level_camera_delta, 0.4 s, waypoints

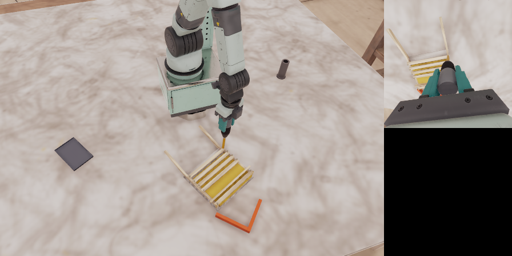R 129 818 667, -1 100 1, 73 0 68, 36. Camera 1010, 0 78 62, 100 0 0

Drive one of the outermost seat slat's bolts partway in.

R500499500500500500464
